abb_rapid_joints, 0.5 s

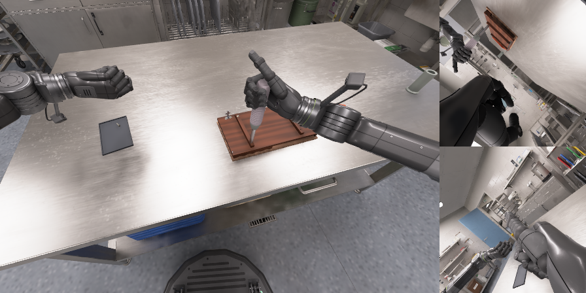R joints 73 63 -74 118 25 12 136, 470 -63 243, -18 98 3, 98 17 14, 0, tips 65 95 80, 22 34 65, 6 31 59, -11 28 55, -27 36 70. L joints 88 64 -83 89 -19 32 -3, 648 245 187, 94 -35 -2, 34 89 29, 4, tips 17 -33 106, 18 -61 108, 7 -44 74, -10 -40 66, -21 -39 60. Torso joints 179. Base. Camera 156 -4 489, 58 -5 -81, -6 -100 1
T_ROB_R: MoveAbsJ [73.0,62.6,-73.7,118.2,25.1,11.7,135.9], vmax, fine, tool0;
T_ROB_R: g_MoveTo 0.0;
T_ROB_R: Set_thumb [65.5,94.9,79.9];
T_ROB_R: Set_index [21.7,33.7,64.9];
T_ROB_R: Set_middle [5.5,30.9,59.2];
T_ROB_R: Set_ring [-10.9,28.1,54.6];
T_ROB_R: Set_little [-26.8,35.5,69.6];
T_ROB_L: MoveAbsJ [88.0,64.0,-83.2,88.7,-19.4,32.3,-3.0], vmax, fine, tool0;
T_ROB_L: g_MoveTo 3.9;
T_ROB_L: Set_thumb [17.3,-33.3,106.2];
T_ROB_L: Set_index [18.2,-61.0,108.2];
T_ROB_L: Set_middle [6.6,-43.5,73.8];
T_ROB_L: Set_ring [-9.7,-40.3,65.8];
T_ROB_L: Set_little [-20.8,-39.4,59.6];
Set_torso [178.5];
Set_base [0.0,0.0,0.0];

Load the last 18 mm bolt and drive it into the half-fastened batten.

T_ROB_R: MoveAbsJ [71.0,62.2,-72.4,117.8,25.9,12.1,135.1], vmax, fine, tool0;
T_ROB_R: Set_thumb [63.8,95.8,79.9];
T_ROB_R: Set_index [22.0,35.5,61.4];
T_ROB_R: Set_middle [5.2,35.3,56.3];
T_ROB_R: Set_ring [-11.2,31.3,50.9];
T_ROB_R: Set_little [-27.0,36.5,65.8];
T_ROB_L: MoveAbsJ [93.9,60.2,-87.5,82.1,-32.1,47.8,-7.7], vmax, fine, tool0;
T_ROB_L: g_MoveTo 4.1;
T_ROB_L: Set_thumb [17.3,-33.4,106.2];
T_ROB_L: Set_index [18.2,-60.9,108.2];
T_ROB_L: Set_middle [6.5,-43.4,73.8];
T_ROB_L: Set_ring [-9.8,-40.2,65.4];
T_ROB_L: Set_little [-20.6,-39.5,59.7];
Set_base [0.0,-0.1,0.0];
